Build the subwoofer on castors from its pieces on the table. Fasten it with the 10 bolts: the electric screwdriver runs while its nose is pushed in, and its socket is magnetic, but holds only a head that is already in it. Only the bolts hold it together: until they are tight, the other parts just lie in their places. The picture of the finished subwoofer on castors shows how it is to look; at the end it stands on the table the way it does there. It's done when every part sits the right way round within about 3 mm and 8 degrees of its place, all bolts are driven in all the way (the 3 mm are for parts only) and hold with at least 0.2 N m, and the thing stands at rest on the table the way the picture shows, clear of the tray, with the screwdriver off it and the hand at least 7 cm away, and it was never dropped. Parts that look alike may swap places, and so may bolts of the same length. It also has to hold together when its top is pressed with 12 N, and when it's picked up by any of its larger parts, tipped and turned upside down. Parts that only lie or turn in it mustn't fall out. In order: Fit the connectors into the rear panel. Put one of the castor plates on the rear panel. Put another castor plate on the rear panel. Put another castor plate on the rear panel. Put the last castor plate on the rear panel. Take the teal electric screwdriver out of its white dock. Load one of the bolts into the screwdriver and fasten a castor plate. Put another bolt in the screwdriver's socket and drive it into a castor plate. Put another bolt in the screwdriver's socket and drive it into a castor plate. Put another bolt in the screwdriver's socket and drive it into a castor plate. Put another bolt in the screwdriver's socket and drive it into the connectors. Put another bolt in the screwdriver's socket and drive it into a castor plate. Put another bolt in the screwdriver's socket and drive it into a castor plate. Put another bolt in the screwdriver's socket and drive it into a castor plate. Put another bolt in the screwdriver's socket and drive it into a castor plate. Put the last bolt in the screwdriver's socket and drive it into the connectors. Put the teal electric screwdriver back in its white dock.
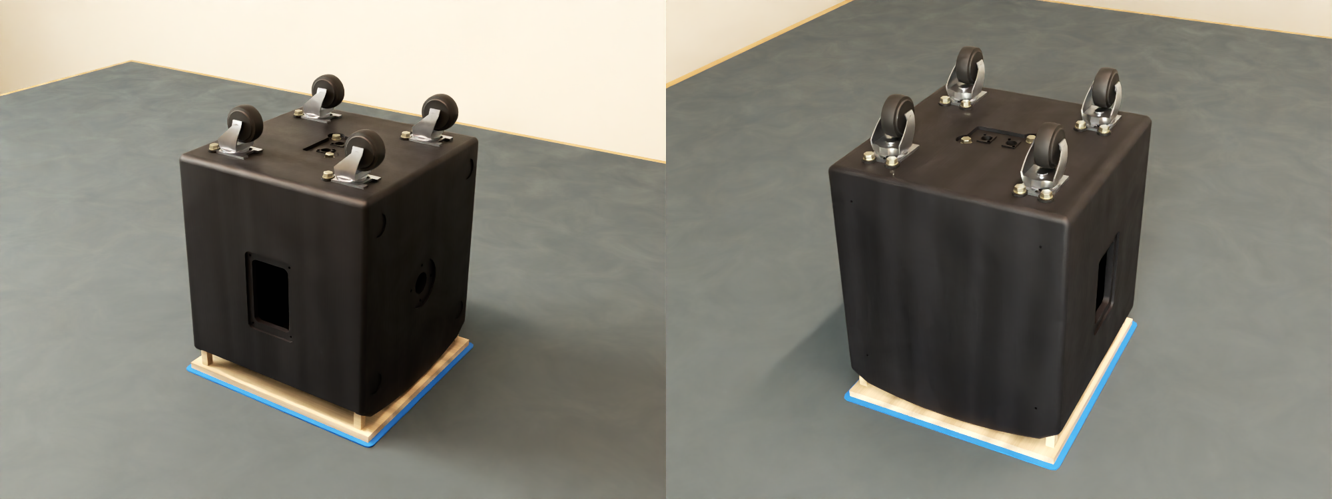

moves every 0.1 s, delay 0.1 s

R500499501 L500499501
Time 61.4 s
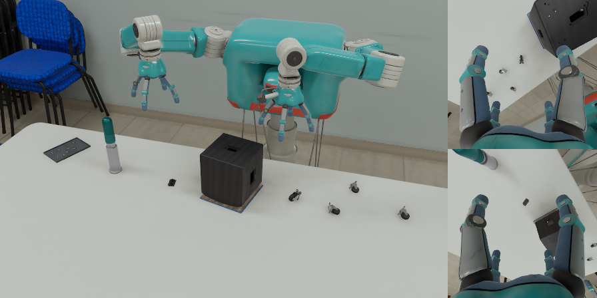C533 R446649558500600500596500471126t500427623i572500623m500572623r428500623e422626619 L545656526501600500404501529126t500573623i573500623m500427623r427500623e612620543

hold
hold
R501498501 L501498501
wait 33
B500500499
R498499503 L498499501 B498500493
R495499508500502500500 L493499502500502500500 B495500483
R490498516500504500500 L486498505500504500500 B492500471
R487497520499504500500 L481497507499504500500 B489499461
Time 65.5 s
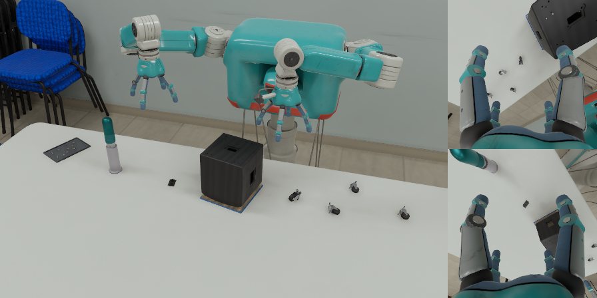C533 R443649565500600500594500466126t500427623i572500623m500572623r428500623e420626630 L540656528501600500406500533126t500573623i573500623m500427623r427500623e606620543

R486498521499504500500 L479498506499504500500 B486498452
R487499521500504500500 L479499507500505500500 B484497441
R487499523500505500500 L479499509500505500500 B482496431
R487499524500505500500 L478498510500504500500 B480494421
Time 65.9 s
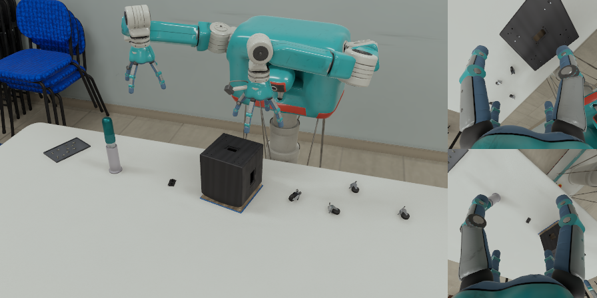C533 R432649595500600500586500449126t500427623i572500623m500572623r428500623e421626665 L519656540501600500414501551126t500573623i573500623m500427623r427500623e586620547

R488498525500505500500 L478498511500504501500 B479493410
R489497526500505500500 L479498513499505501500 B478491400
R492498525500504500500 L481498513499505500500 B478490395
R495499521500503500500 L486498512500503500500 B479487395
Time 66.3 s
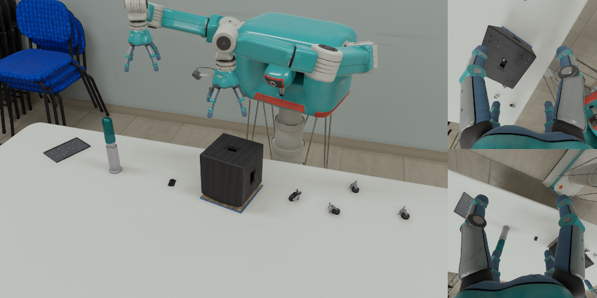C533 R425649646500600499566500425126t500427623i572500623m500572623r428500623e434625712 L492656568501600500433501574126t500573623i573500623m500427623r427500623e562619559

R497498512 L492499508500502500500 B479485396
R497498505 L496499505 B481483397
R498498502 B483481401
R497499498 L500499499500499500500 B485479406
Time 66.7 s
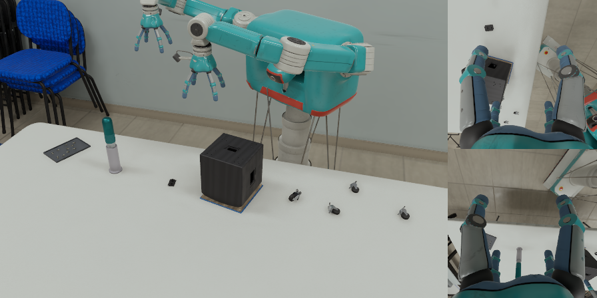C533 R431649682500600499549500413126t500427623i572500623m500572623r428500623e457624748 L481656592501600499450501587126t500573623i573500623m500427623r427500623e545619571

R497498493501498500500 L503499496500498500500 B487478412
R497498490501497500500 L505498493500497500500 B488476420
R495499486500497500500 L506499491500496500500 B490474430
R495499484500496500500 L508498489501496500500 B493472440
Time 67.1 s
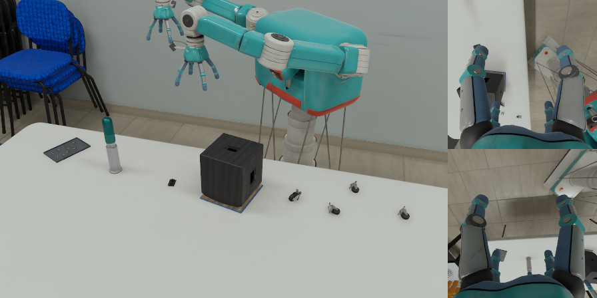C533 R439649705500600500537500407126t500427623i572500623m500572623r428500623e473625764 L476656608501600499462501593126t500573623i573500623m500427623r427500623e536619576

R493499480500495500500 L508499486501496500500 B496471456
R491499473500494500500 L511499479500494500500 B499469474
R490499467500493500500 L513499475500493500500 B505468489
R490498468500493500500 L513498476500493500500 B516467500
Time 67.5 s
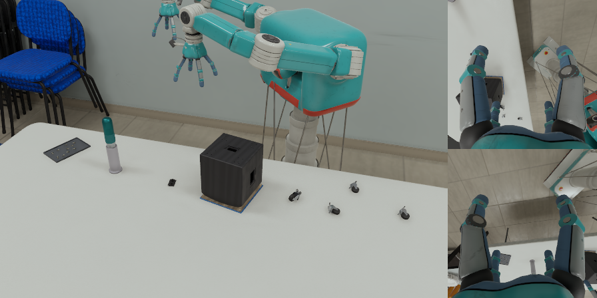C533 R442649711500600500534500406126t500427623i572500623m500572623r428500623e478626765 L474656613500600500466500594126t500573623i573500623m500427623r427500623e529620571

R489500470500494500500 L510499478500494500500 B529467512
R489501474500495500500 L506501481500495499500 B540468513
R494499484 L504500488500497499500 B549469511
B557469509
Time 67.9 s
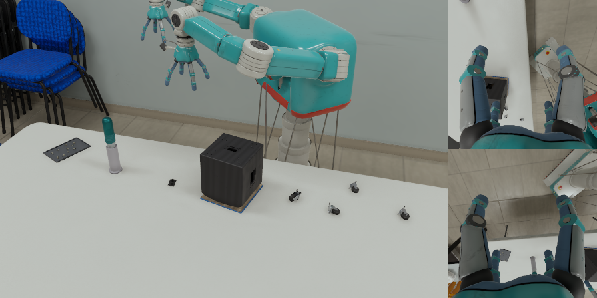C533 R425649699500600500538500407126t500427623i572500623m500572623r428500623e460627752 L463657603500600500462500592126t500573623i573500623m500427623r427500623e514620558

R502498501 B561469509
B562470508
R502499500 B561470509
L503498500 B556471510
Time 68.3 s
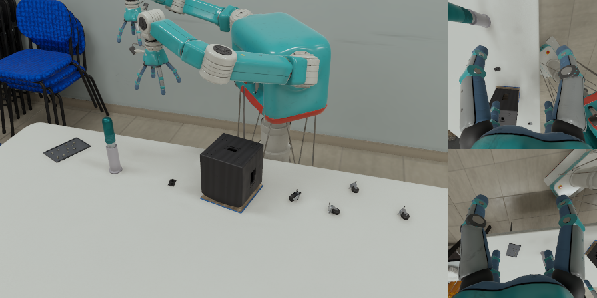C533 R402649695500600500534500406126t500427623i572500623m500572623r428500623e439626747 L436656597500600500465501594126t500573623i573500623m500427623r427500623e486620550

R502498498 L503498498 B548471512
R501498496500499500500 L504498497500499500500 B537471515
R501498495 L505497496 B525471518
R502498495500499501500 L505498496500499501500 B512471521
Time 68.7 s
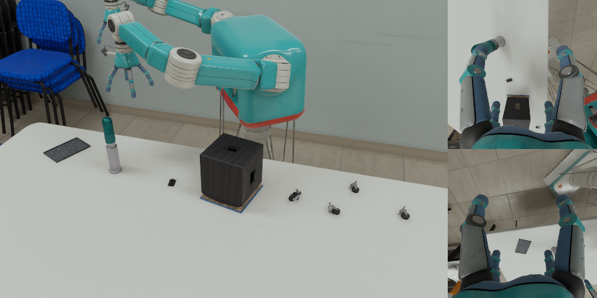C533 R386649691500600500532500405126t500427623i572500623m500572623r428500623e426626743 L417656593501600500467501595126t500573623i573500623m500427623r427500623e468620545

R501497493500498501500 L506498495500498501500 B504470527
R501497490 L507498492 B500471527
R500499494 L504499495500499500500 B499473525
R501500497 L502499497 B499474529
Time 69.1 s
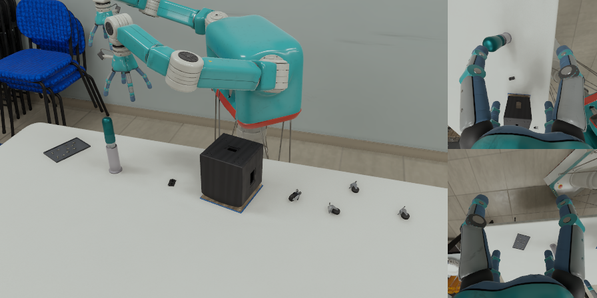C533 R381649679500600500540500408126t500427623i572500623m500572623r428500623e417626733 L421656583500600500459500591126t500573623i573500623m500427623r427500623e476620539

R501499495500499500500 L504498496500499500500 B500475536
R501498487500497500500 L507498490500498500500 B500476544
R500499482500497500500 L509499486500497500500 B500478553
R501498479500497500500 L512499485500496500500 B500480559
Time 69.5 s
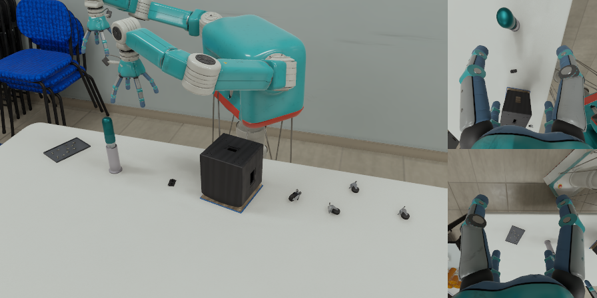C533 R378649655500600500555500416126t500427623i572500623m500572623r428500623e405626715 L434656567500600499444500583126t500573623i573500623m500427623r427500623e494620531

R502498481500497500500 L512498487500497500500 B501482563
R504499483500497500500 L511498489500498500500 B501485568
R505499484500497500500 L511499490500498500500 B502487574
R507498483 L513499489500497500500 B502490577
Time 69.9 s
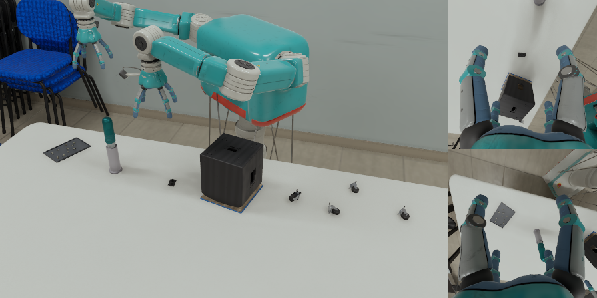C533 R380649624500600500572500430126t500427623i572500623m500572623r428500623e394626684 L453656551500600499428500569126t500573623i573500623m500427623r427500623e523621525

R507498486500498501500 L512498491 B503493580
R507498490 L510498494500499500500 B504496579
R505498494 L507498496 B504498579
R505499496 L505499497 B504501579
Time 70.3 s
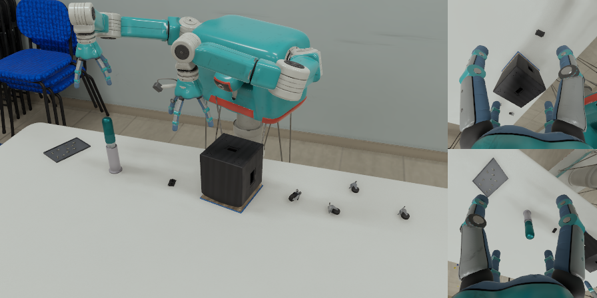C533 R392649588500600500587500451126t500427623i572500623m500572623r428500623e389625649 L482656536500600499412500548126t500573623i573500623m500427623r427500623e555621529

R506498498 L505498497 B505504576
R504498501 L503498498 B505507572
R502499502500501499500 L500499499500501500500 B504509568
R500499506500502499500 L498499500500502500500 B504512560
